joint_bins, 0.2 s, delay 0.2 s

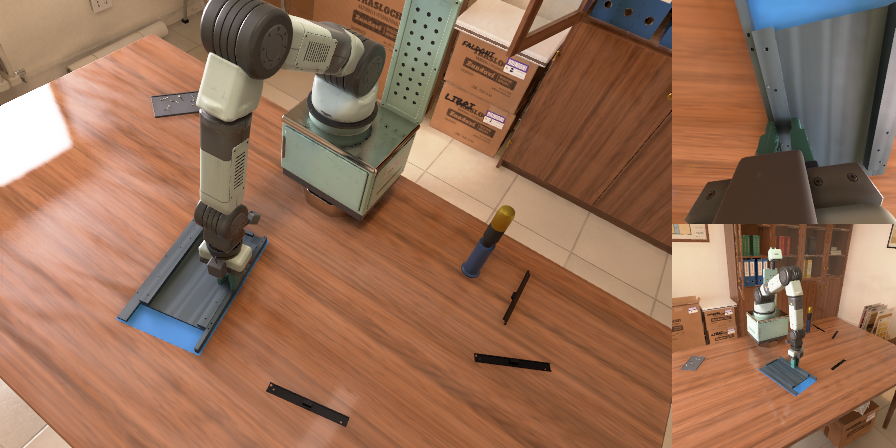R joints 0 53 1 117 -4 10 -8, 404 -16 793, 0 1 -100, 24 -97 -1, 20. Camera 781 397 1703, -56 -28 -78, -57 81 12

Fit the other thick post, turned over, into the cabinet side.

127 128 127 129 128 126 129 96
